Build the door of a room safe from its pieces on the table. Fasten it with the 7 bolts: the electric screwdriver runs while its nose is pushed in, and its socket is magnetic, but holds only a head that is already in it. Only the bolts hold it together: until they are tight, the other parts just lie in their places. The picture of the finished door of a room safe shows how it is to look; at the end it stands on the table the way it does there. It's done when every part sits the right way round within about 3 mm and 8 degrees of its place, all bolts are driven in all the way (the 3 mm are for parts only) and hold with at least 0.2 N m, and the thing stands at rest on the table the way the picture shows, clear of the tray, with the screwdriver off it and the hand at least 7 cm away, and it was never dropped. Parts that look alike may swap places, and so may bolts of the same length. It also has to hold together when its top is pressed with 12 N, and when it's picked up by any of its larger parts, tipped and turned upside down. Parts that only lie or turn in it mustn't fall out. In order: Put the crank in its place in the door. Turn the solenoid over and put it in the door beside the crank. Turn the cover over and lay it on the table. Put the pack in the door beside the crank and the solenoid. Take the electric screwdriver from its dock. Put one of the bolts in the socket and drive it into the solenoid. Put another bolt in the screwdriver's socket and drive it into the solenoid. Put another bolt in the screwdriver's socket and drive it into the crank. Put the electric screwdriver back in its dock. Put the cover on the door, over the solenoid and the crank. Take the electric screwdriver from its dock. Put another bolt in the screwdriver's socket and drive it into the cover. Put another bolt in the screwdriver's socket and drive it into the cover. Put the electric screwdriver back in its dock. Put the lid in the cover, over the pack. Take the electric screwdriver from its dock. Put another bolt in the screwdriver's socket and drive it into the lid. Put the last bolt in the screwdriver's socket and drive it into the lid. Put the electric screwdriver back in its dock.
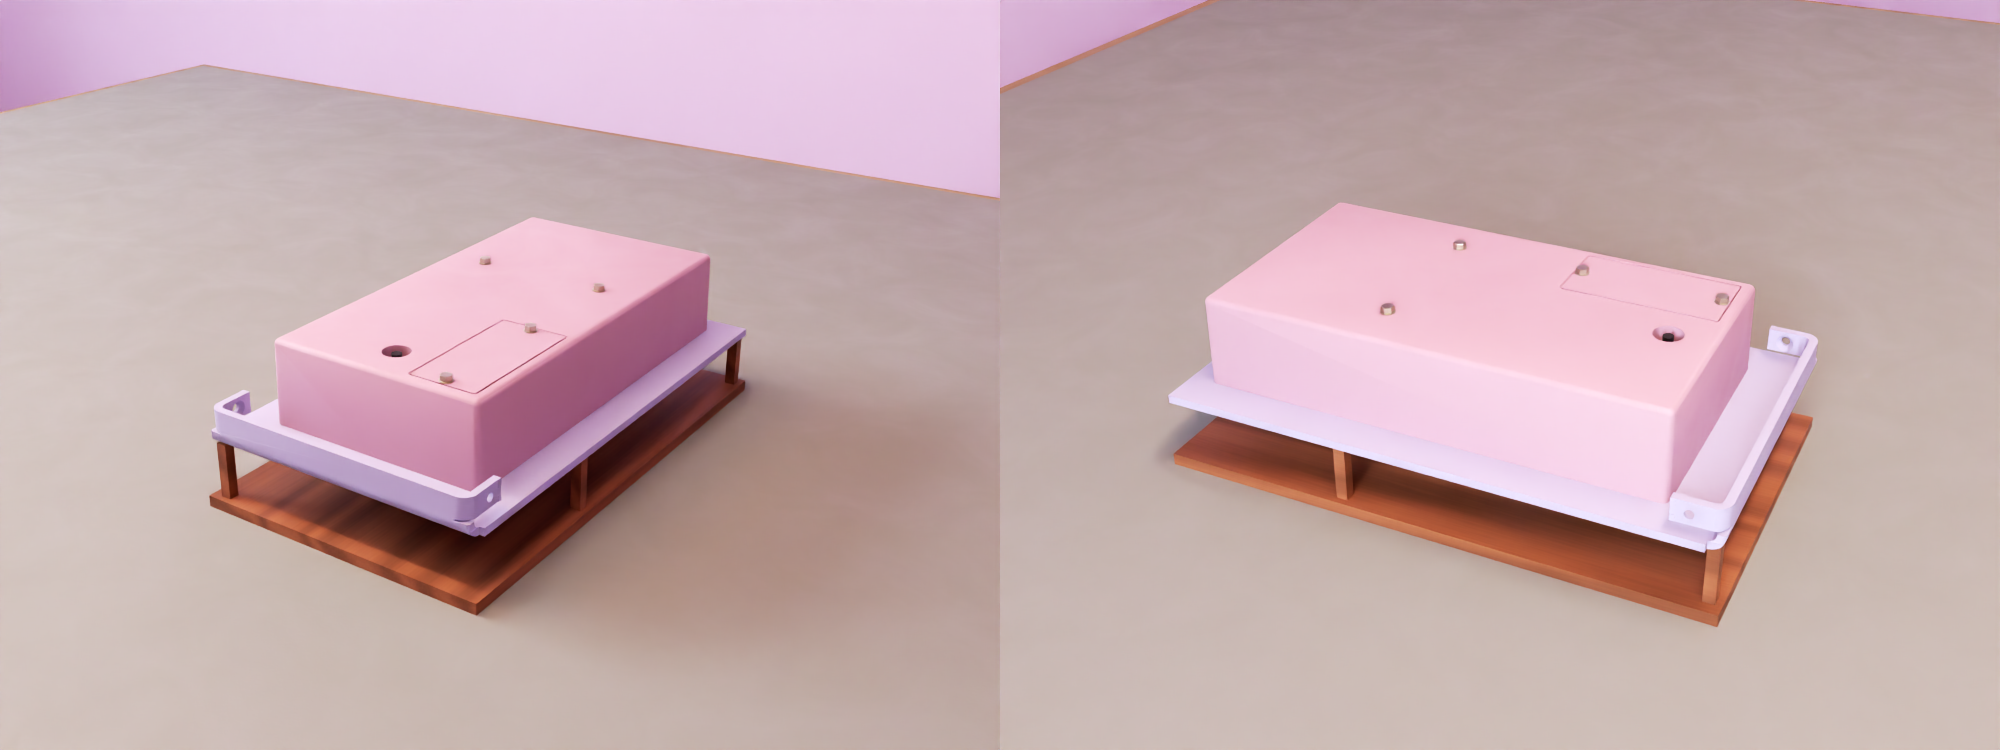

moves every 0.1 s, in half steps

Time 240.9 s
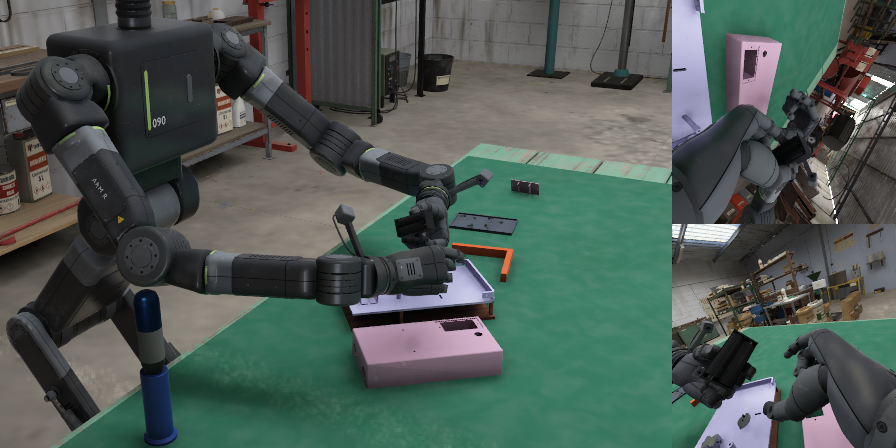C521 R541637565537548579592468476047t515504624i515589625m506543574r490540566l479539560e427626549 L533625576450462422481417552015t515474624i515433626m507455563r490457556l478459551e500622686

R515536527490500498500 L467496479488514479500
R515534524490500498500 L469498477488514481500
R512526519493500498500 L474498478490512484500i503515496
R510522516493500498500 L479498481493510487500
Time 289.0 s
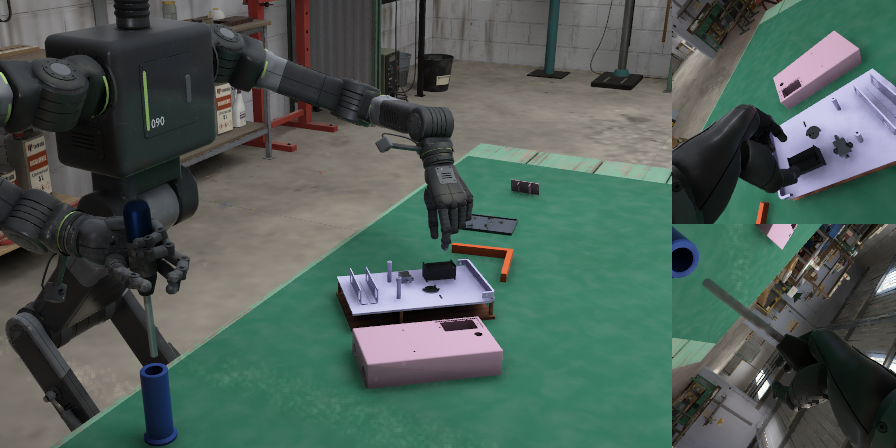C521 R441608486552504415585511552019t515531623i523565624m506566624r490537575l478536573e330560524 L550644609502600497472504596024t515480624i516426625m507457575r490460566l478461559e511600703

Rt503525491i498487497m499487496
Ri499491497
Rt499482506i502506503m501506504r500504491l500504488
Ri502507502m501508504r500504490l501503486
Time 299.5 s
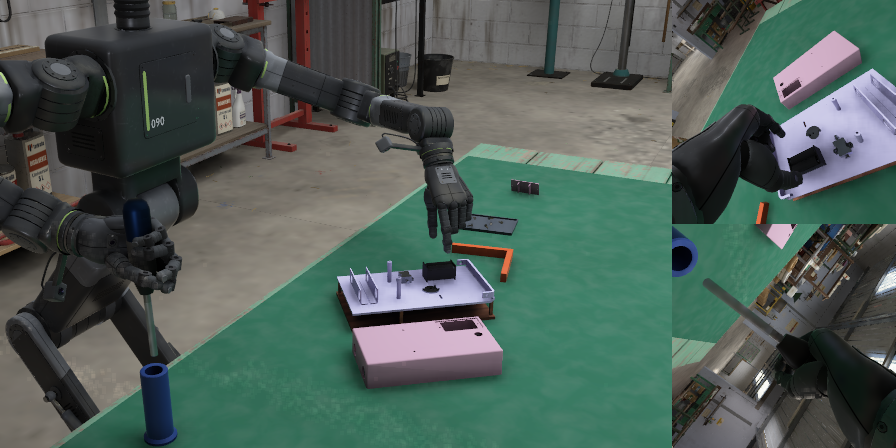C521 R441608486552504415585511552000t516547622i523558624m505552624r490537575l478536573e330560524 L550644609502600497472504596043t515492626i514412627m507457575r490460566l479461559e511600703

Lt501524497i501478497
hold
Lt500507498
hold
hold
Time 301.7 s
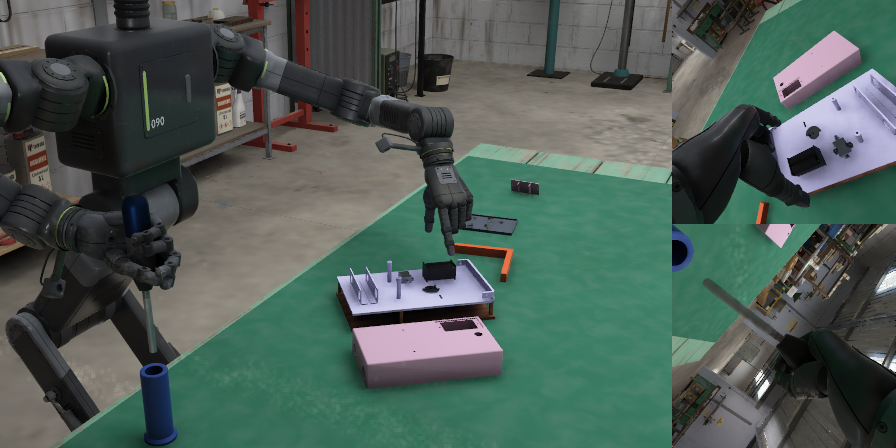C521 R441606486552503415585511552000t517548622i524559624m505552624r490537575l478536573e329560525 L550644609502600497472504596072t515512623i515395624m507457575r490460566l479461559e511600703

R507466499501500501500
R521480491
R539498482
R552514473
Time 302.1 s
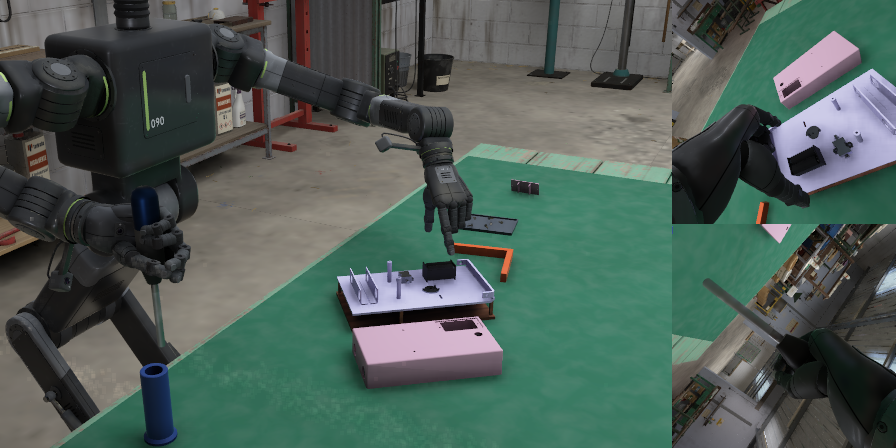C521 R446603483552504415585512552000t517548622i524559624m505552624r490537575l478536573e331560523 L550644610502600497472504596072t515512623i515395624m507457575r490460566l478461559e511600703

R554518470
R543514475
R526508486
R510500496
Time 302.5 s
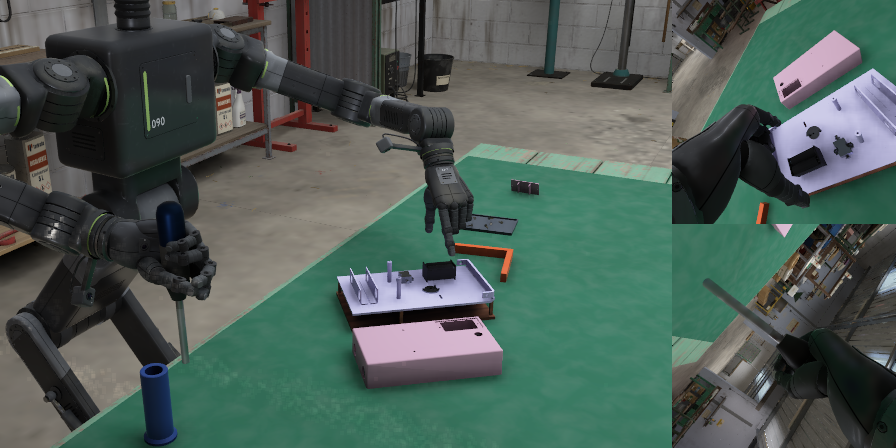C521 R454607478552504415585512552000t517548622i524559624m505552624r490537575l478536573e339566518 L550644609502600497472504596072t515512623i515395624m507457575r490460566l478461559e511600703

hold
hold
hold
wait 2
B501504500
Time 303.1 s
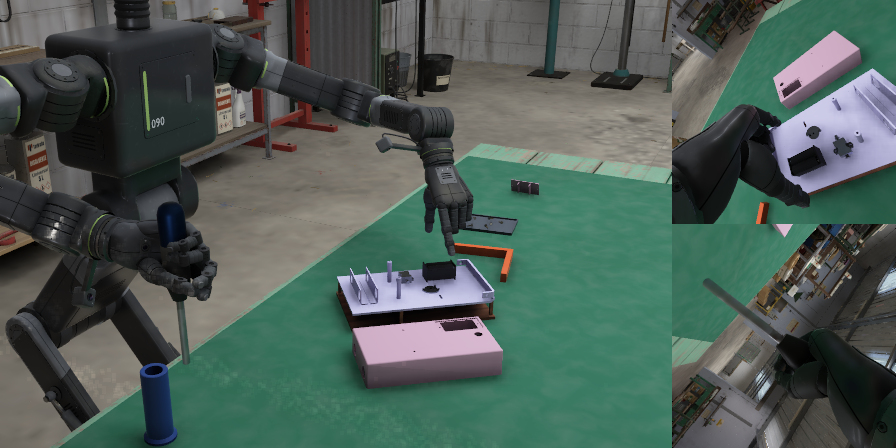C521 R454607478552504415585512552000t517548622i524559624m505552624r490537575l478536573e339566517 L550644609502600497472504596072t515512623i515395624m507457575r490460566l478461559e511600703

B503513500
R501494504501500501500 B505525500
B507538501
B509548501
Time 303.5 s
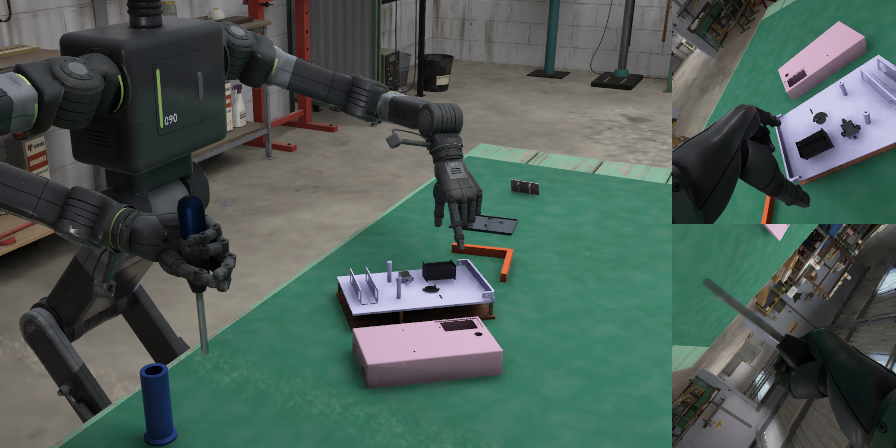C521 R461607487552504415585511552000t517548622i524559624m505552624r490537575l478536573e345566524 L557644618502600497472504596072t515512623i515395624m507457575r490460566l479461559e517600710

B511557501
B513563501
B513567501
B513568501
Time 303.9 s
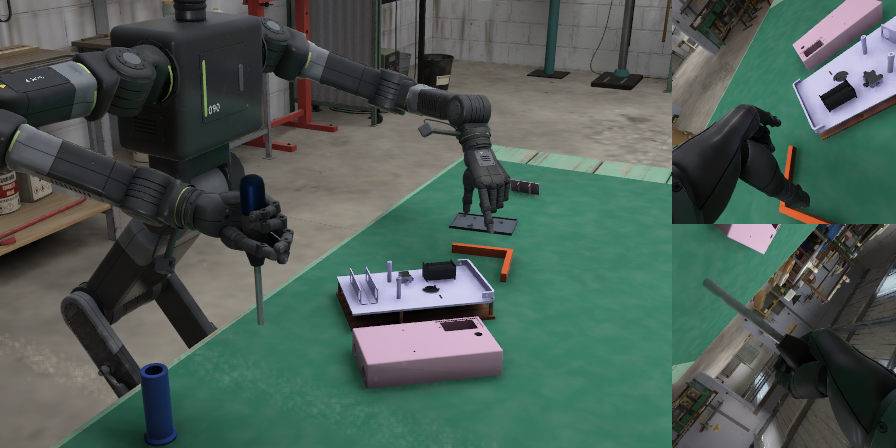C521 R480607507552504415584512552000t517548622i524559624m505552624r490537575l478536573e362566543 L575644639502600497472504596072t515512623i515395624m507457575r490460566l479461559e533600730

Ri499498500 B513567500
B513563501
B511558501
B509549501
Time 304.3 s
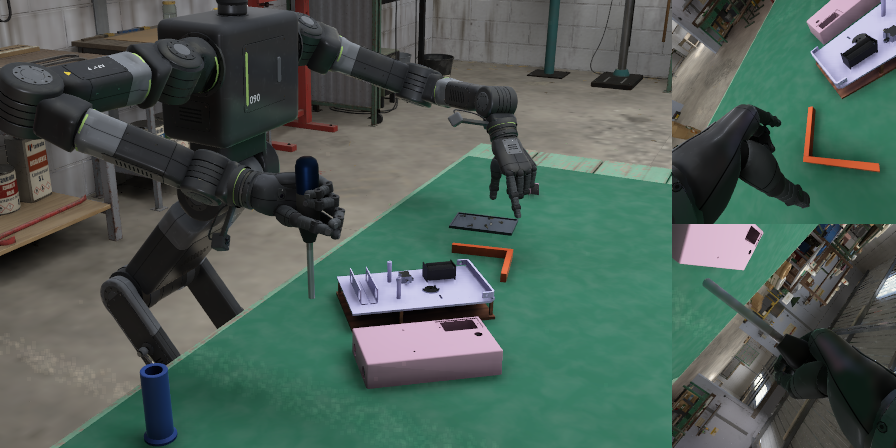C521 R497606527552504415584512552000t516547622i523559624m505552624r490537575l478536573e379566563 L592644659502600496472504596072t515512623i515395624m507457575r490460566l479461559e550600750

B508540500
B506528500
B503515500
R494500494503500500500
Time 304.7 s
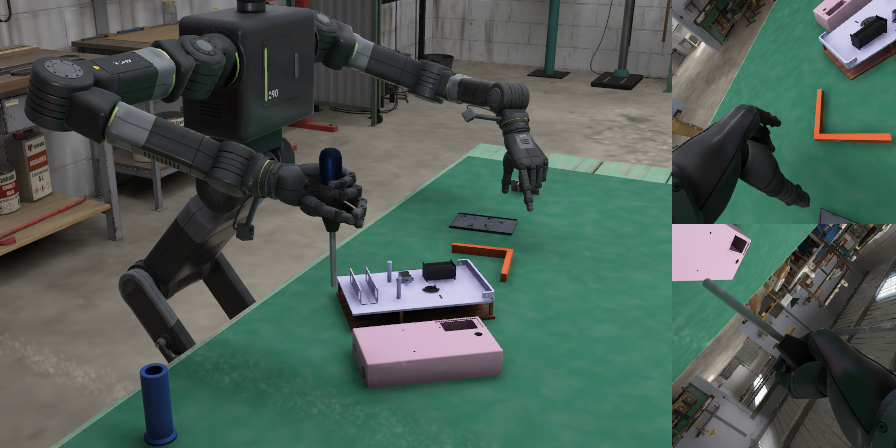C521 R504606535552504415584512552000t516547622i523559624m505552624r490537575l478536573e388566573 L599644667502600496472504596072t515512623i515395624m507457575r490460566l479461559e559600759

hold
hold
hold
hold
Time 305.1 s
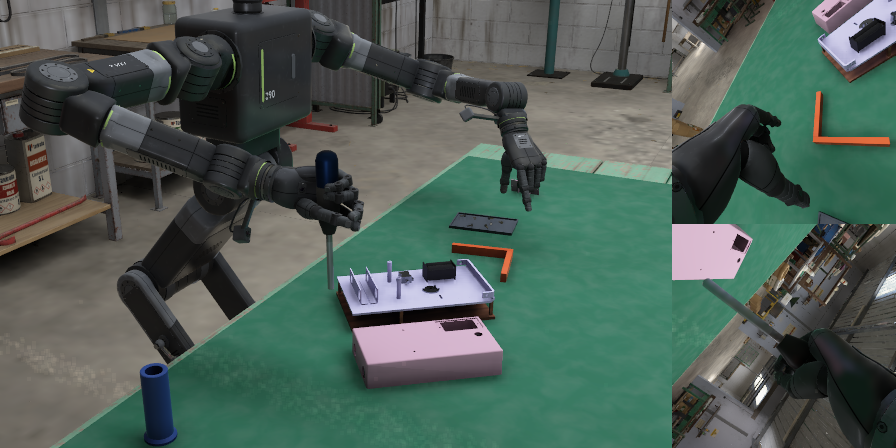C521 R503607534552505415584511552000t516547622i523558624m505552624r490537575l478536573e388566572 L598644665502600497472504596072t515512623i515395624m507457575r490460566l479461559e559600759

hold
hold
hold
hold
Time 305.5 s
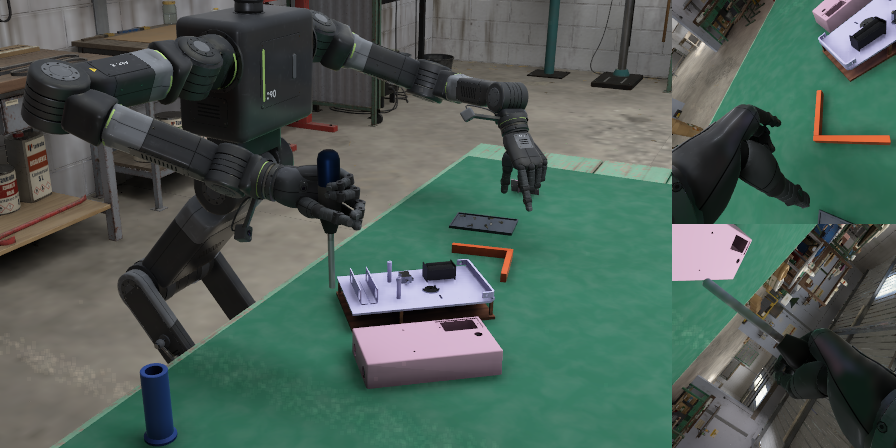C521 R503607534552505415584511552000t516547622i523558624m505552624r490537575l478536573e388566572 L598644666502600497472504596072t515512623i515395624m507457575r490460566l479461559e559600759

hold
R500496503
hold
Ri500498499
hold
Lt500494502i500501501
L500502511t500487502i500507502
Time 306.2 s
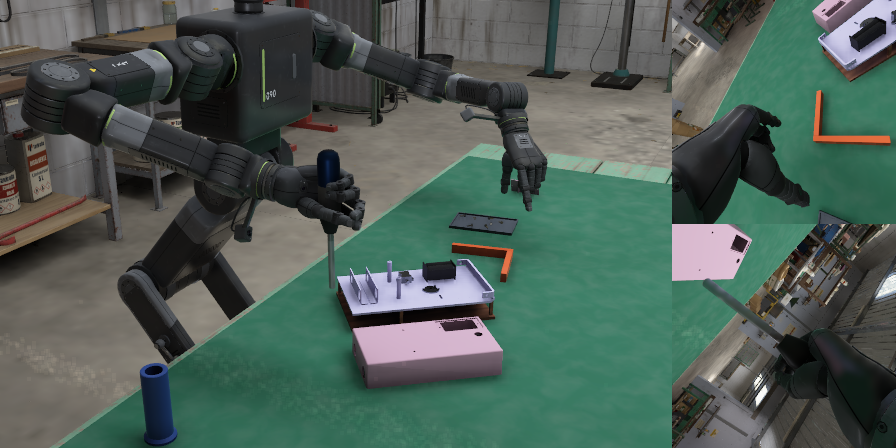C521 R503607534552505415584511552000t516547622i523558624m505552624r490537575l478536573e388566572 L598644666502600497472504596068t515510624i515396624m507457575r490460566l479461559e559600759

L501504524499496501500t500485500i500511501
L502510551497492506500t500488498i500515499
L501514574496488510500t500492493i500512495
L499518598494482514500t500490487i499511487
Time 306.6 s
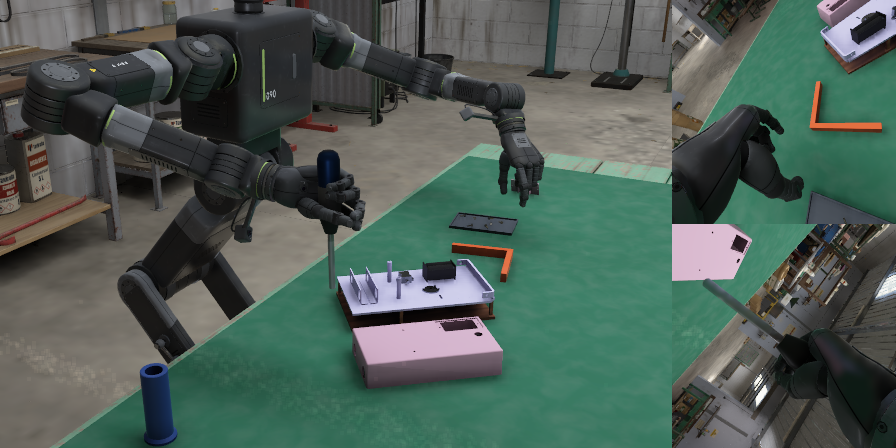C521 R503607534552505415584511552000t516547622i523558624m505552624r490537575l478536573e388566572 L598646676498600495466504594043t515493621i515413622m507457575r490460566l479461559e556600767

L499520612494478517500t501490485i501511484
L496526614493476518500t501490488i501510488
L493534606493476518500t501488494i501510494
L493546582493480515500t501490498i501510499
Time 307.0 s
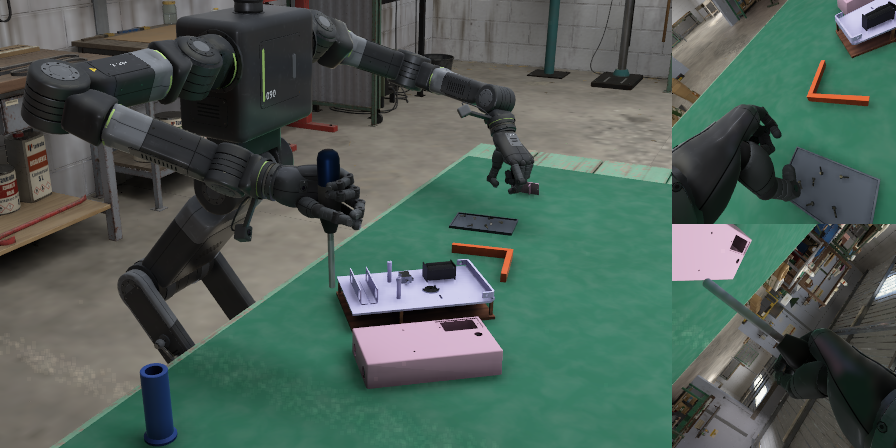C521 R503606535552505415584511552000t516547622i523558624m505552624r490537575l478536573e388566572 L597652697488599489451504587023t516479607i516427608m507457575r490460566l479461559e548598784

L496554554496486510500t501489499i501512500
L498552527498494507500i502512500
L500540511500498503500i501505500
L501520501t501497500i501504500
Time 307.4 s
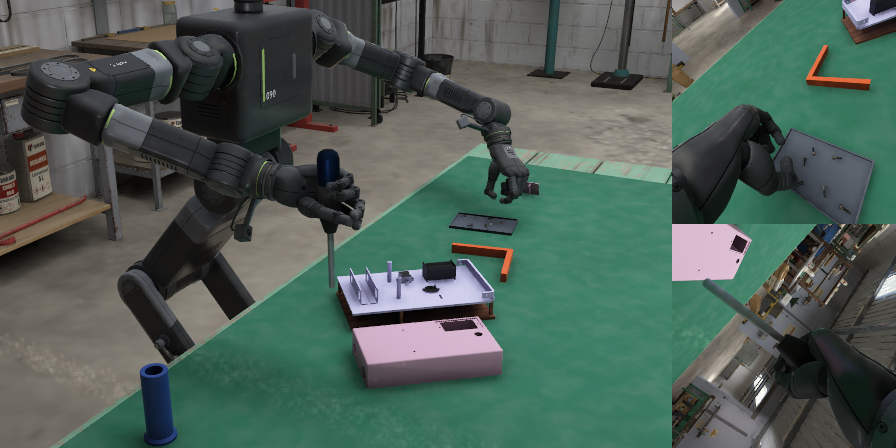C521 R503606535552505415584511552000t516547622i523558624m505552624r490537575l478536573e388566572 L596661702485598486447503585008t517471606i518438608m507457575r490460566l479461559e545599787

L500508500t500496500i500501499
L500500500t499503500i500504499m500500499r500500499
Lt500500498i501506497m500500497r500500497l500500498
Lt500497497i501508496l501500497
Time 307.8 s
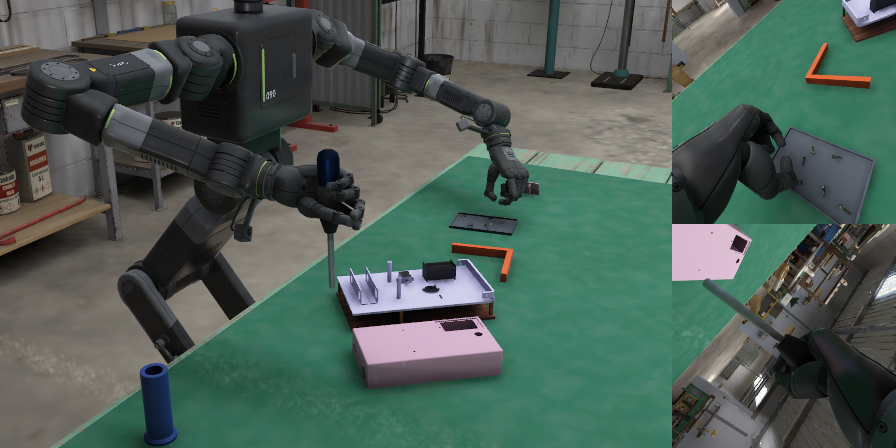C521 R503606535552505415584511552000t516547622i523558624m505552624r490537575l478536573e388566572 L596662702485598487447503585005t517470605i519443606m507457573r490460564l478461558e545600787

Li501506497m500500497r500500497
Lt501490496i501508496m500500497r500500497l501499498
Lt500500503i499494504m500500502r500500502l500500502
Lt500501503m500500502l500501502
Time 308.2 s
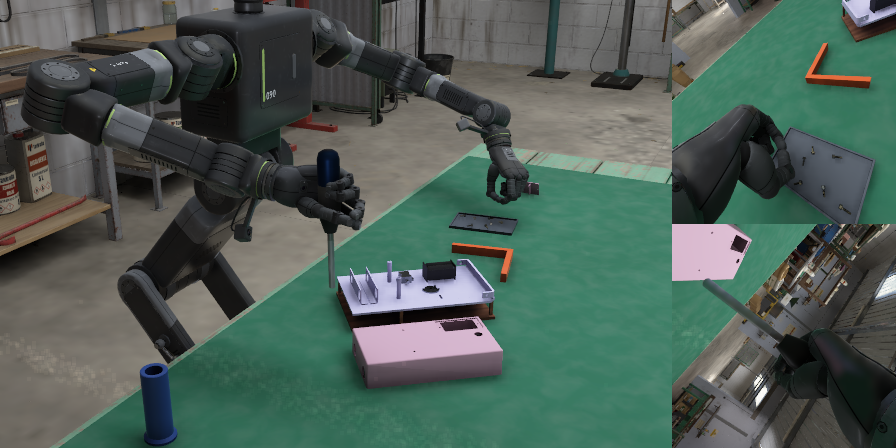C521 R503606535552505415584511552000t516547622i523558624m505552624r490537575l478536573e388566572 L596662702485598487447503585000t518462603i520449604m507457570r490460562l479460556e545600787

Lr500499503l500501503
Lm499500502r500500502
hold
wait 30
L501498501500498500500
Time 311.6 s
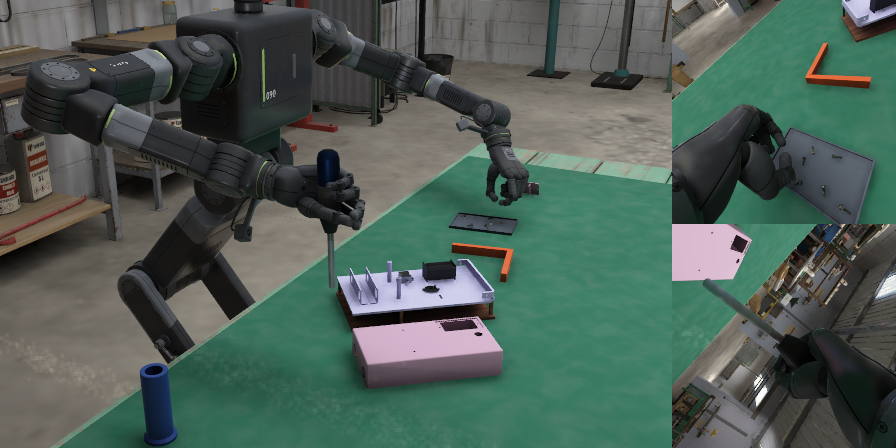C521 R503606535552505415584511552000t516547622i523558624m505552624r490537575l478536573e388566572 L596662702485598487447503585002t518465606i518440608m506457574r490460566l479461559e545600787

L500498503499492501500
L498498507497480503500
L495498513494462506500
L494496517490446507500
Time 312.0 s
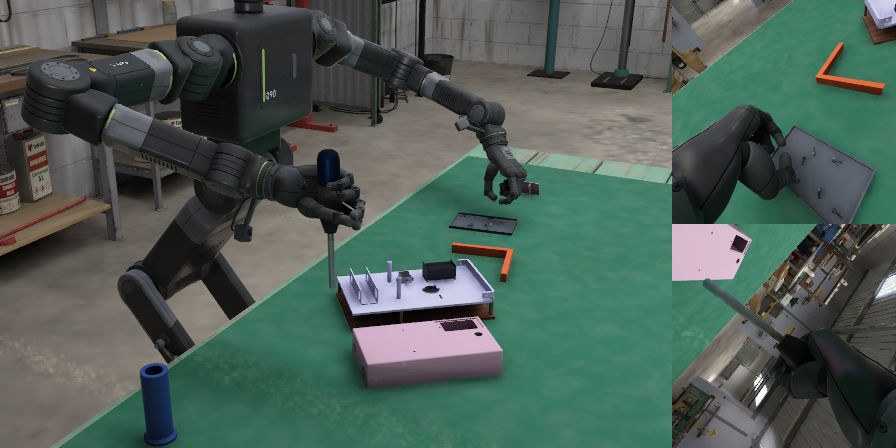C521 R503607534552505415584511552000t516547622i523558624m505552624r490537575l478536573e388566572 L596662704485597482433504574002t518466606i518440608m506457574r490460566l479461559e543599790

L493496518489436508500
L493496518489432508500
L493498515489432508500
L493500515490438507500
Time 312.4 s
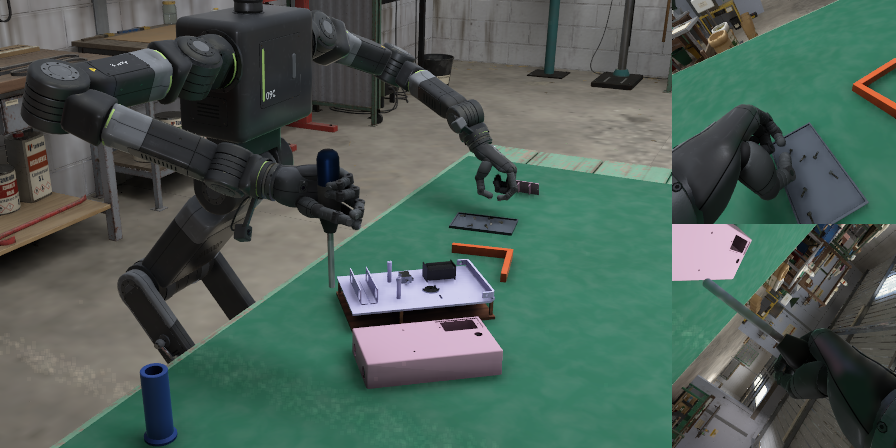C521 R503606535552504415584511552000t517547622i523558624m505552624r490537575l478536573e388566572 L594661707492595469407504537002t518466606i518440608m506457574r490460566l479461559e538597796

L496508510491454505500
L498518507496472504500e492512500
L500526503
L501526501
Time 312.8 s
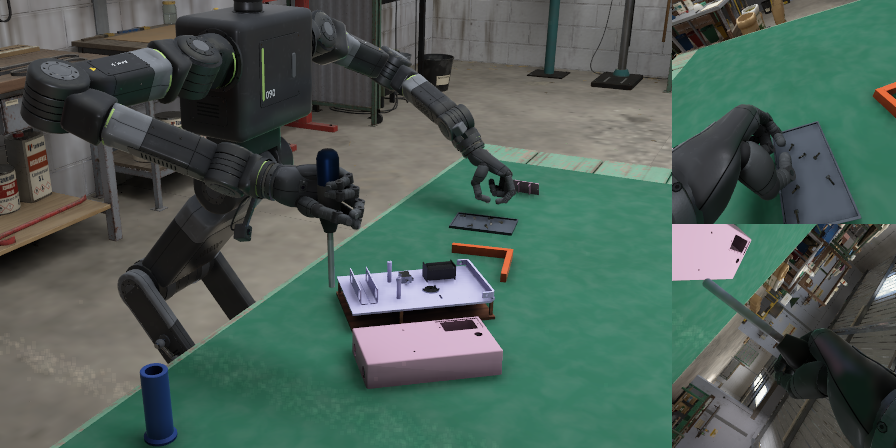C521 R503606535552504415584511552000t516547622i523558624m505552624r490537575l478536573e388566572 L593665708495594465402503521002t518466606i518440608m506457574r490460566l479461559e536599797

L500518500
hold
hold
Rt499505498
hold
L501500501
hold
hold
hold
hold
hold
hold
hold
hold
Rt500505498
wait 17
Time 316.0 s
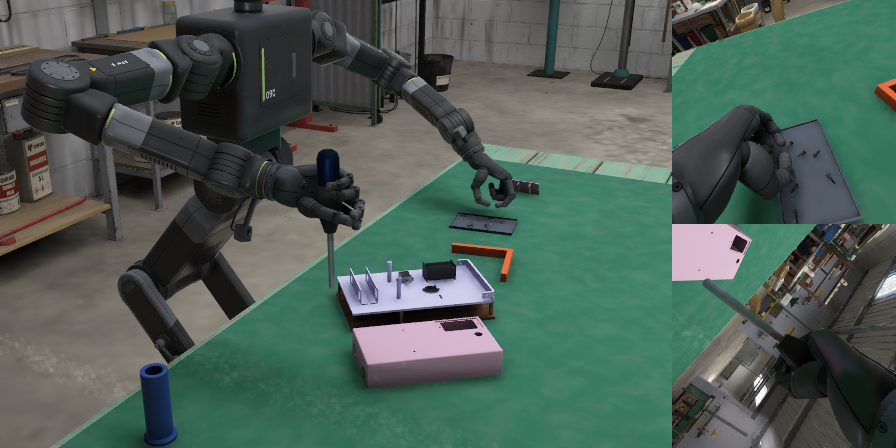C521 R503606535552505415584511552000t516548622i523558624m505552624r490537575l478536573e388566572 L593667708495594465402503521002t518466606i518440608m506457574r490460566l479461559e536600796

L500502497500504500500
L500506494500510500500
L497512489500520500500
L496518487500530500500
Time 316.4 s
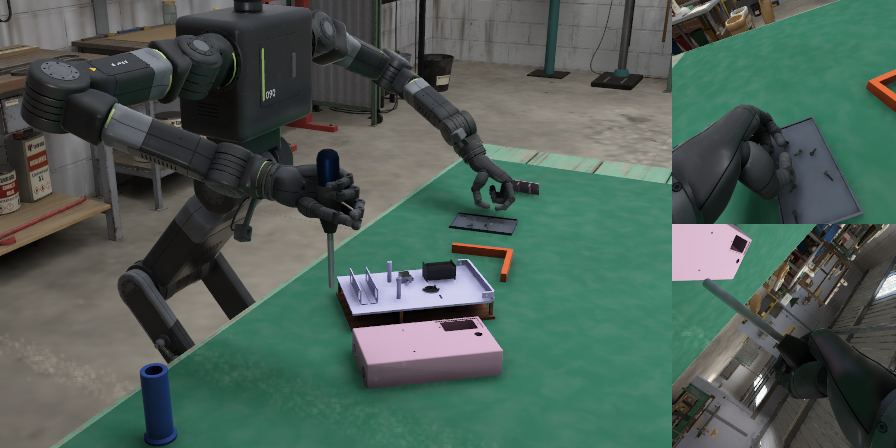C521 R503606535552505415584511552000t516548622i523558624m505552624r490537575l478536573e388566572 L593668706492594466405503530002t518466606i518440608m506457574r490460566l479461559e536600795

L495524486500534500500
L499526487500530500500
L499524490500520500500
L500522494
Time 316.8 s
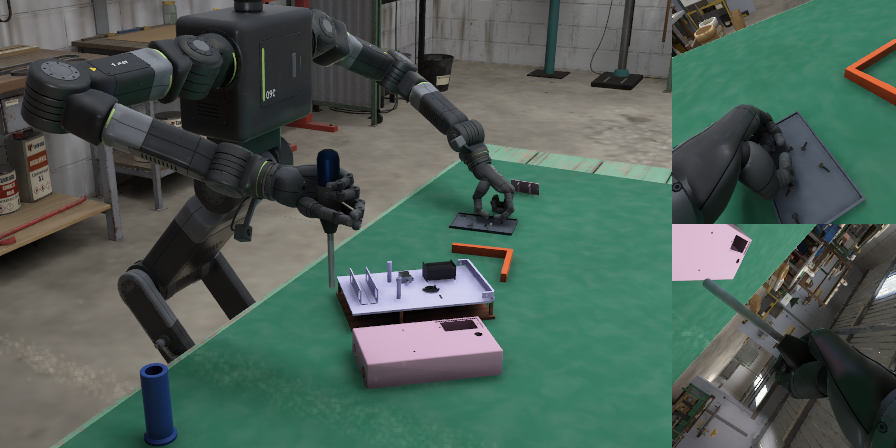C521 R503606535552505415584511552000t516548622i523558624m505552624r490537575l478536573e388566572 L592673704486594468411502545002t518466606i518440608m506457574r490460566l479461559e539601792

L499516499
hold
hold
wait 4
L500502500
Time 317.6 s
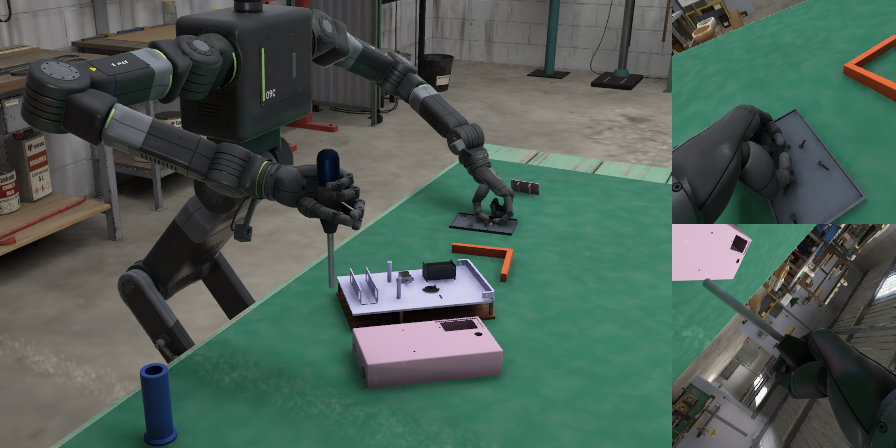C521 R503606535552505415584511552000t516548622i523558624m505552624r490537575l478536573e388566572 L592675704486594468411502546002t518466606i518440608m506457574r490460566l479461559e539602792

L500504500
L500506500
L501506501
L500506503500502500500
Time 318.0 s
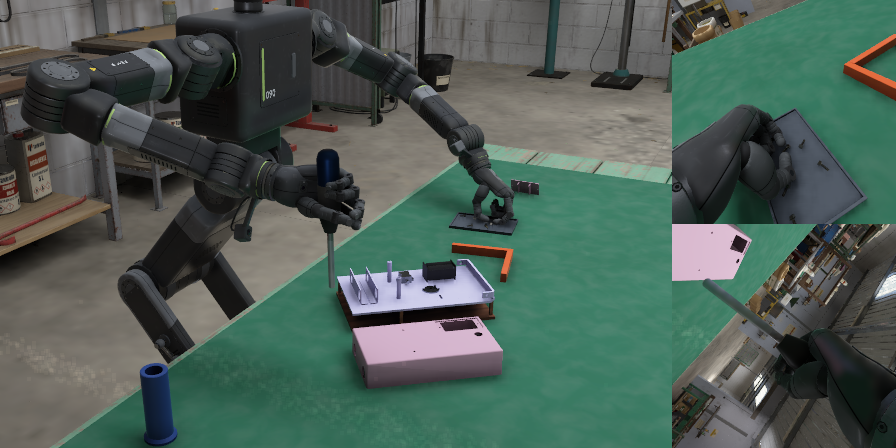C521 R503606535552505415584511552000t516548622i523558624m505552624r490537575l478536573e388566572 L592676704486594468411503546002t518465606i519441608m506457574r490460566l479461559e539602791

hold
Li499499500
hold
Lt499501501
hold
Le494512500
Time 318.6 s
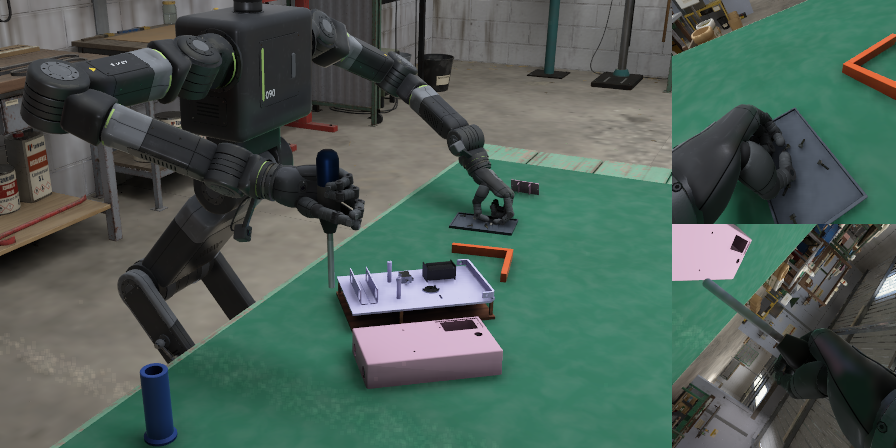C521 R503606535552505415584511552000t516548622i523558624m505552624r490537575l478536573e388566572 L592676704486594468412503547002t518465606i518440607m506457574r490460566l479461559e539602791

Lt500499501i500501501
Lt499496501i500504501
hold
Li501505500
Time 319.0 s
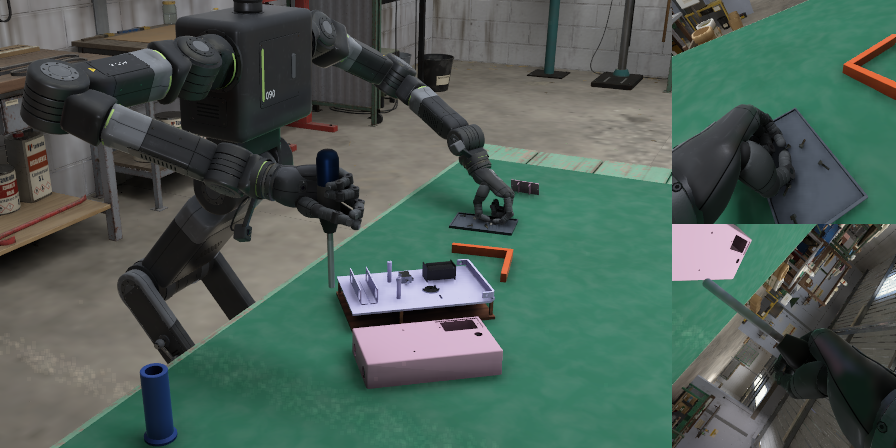C521 R503606535552505415584511552000t516548622i523558624m505552624r490537575l478536573e388566572 L592676704486594468412503547000t518462606i518443608m506457574r490460566l479461559e539603791

Lt500498500i501505500
Li501505500
Lt500503500i500501500
Lt500499499i500503499m500499499r500500499l500500499
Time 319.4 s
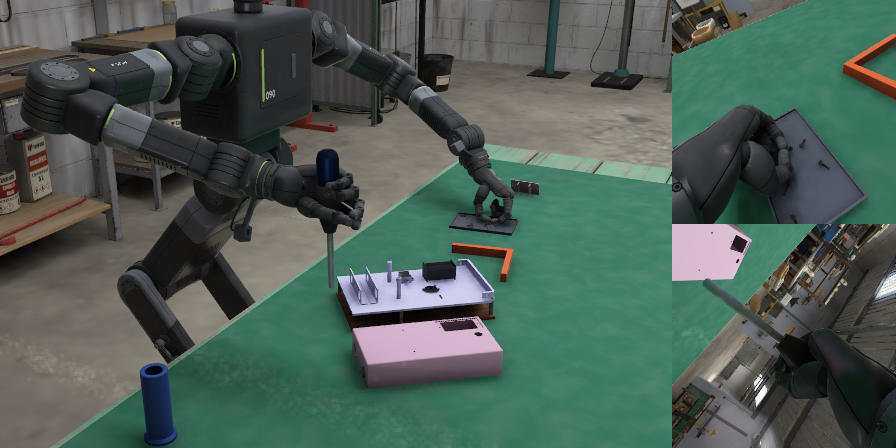C521 R503606535552505415584511552000t516548622i523558624m505552624r490537575l478536573e388566572 L592676704486594468412503547000t518461606i519447608m506457574r490460566l479461559e539603791

L499506501t500497499i500504498m501500497r500500497l500500497
L499506501t500497499
Lm500500497r500500497
L499508501m500500497r500500497l501499498
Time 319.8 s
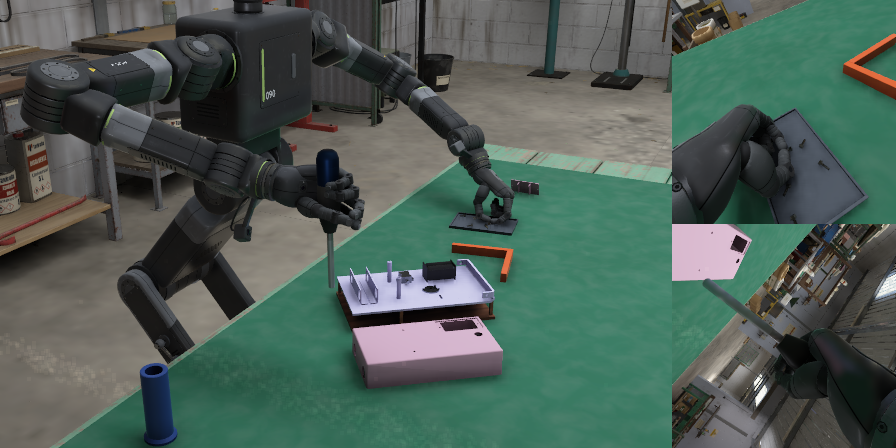C521 R503606535552505415584511552000t516548622i523558624m505552624r490537575l478536573e388566572 L592676704486594468412503547000t518461606i519448607m506457570r490460562l479461556e539603791

Lm500500497l501499498
Lm500500497r500500497l501499498
L499506501m500500497l500500498
Lm500500497r500499498l500499498
Lm500499498
Lm500499498r499499499l500499499
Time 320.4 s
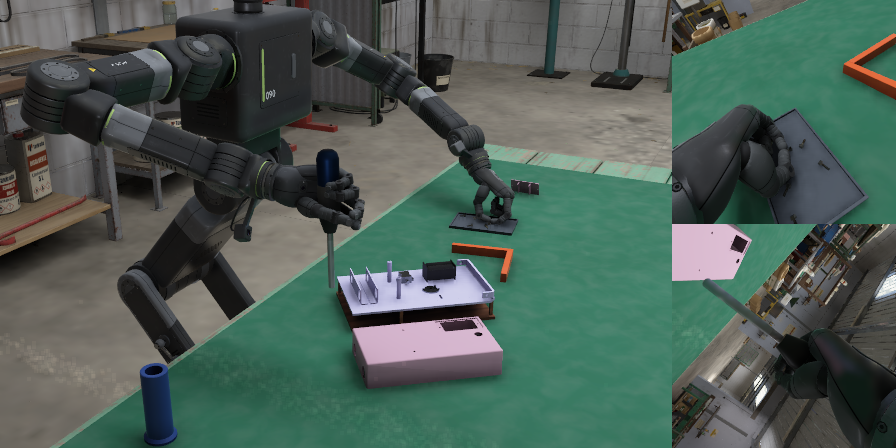C521 R503606535552505415584511552000t516548622i523558624m505552624r490537575l478536573e388566572 L592676704486594468412503547000t518461606i519448607m507457566r491459559l479460553e539603791

Lr499499499
hold
Lr500499499e484524498
Lt500493496i501507496m500500501r500499500
L499504501t501488493i502511493
